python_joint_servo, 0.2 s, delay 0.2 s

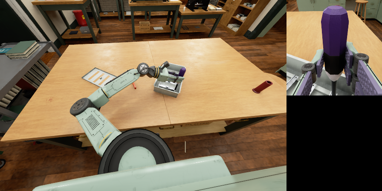R joints -49 72 87 113 -127 -41 -125, 647 -301 898, -10 -96 -26, -99 10 -1, 30. Torso joints 604. Base. Head -8 54. Camera 228 -10 1325, 58 -8 -81, -14 -99 0
arm.servo_j([-0.854, 1.249, 1.519, 1.981, -2.215, -0.723, -2.184])
arm.gripper.move(0.030)
torso.move(0.604)
base.move(0.000, 0.000, 0.000)
head.move(-0.138, 0.942)

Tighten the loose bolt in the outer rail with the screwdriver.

arm.servo_j([-0.855, 1.276, 1.525, 1.994, -2.201, -0.698, -2.227])
arm.gripper.move(0.000)
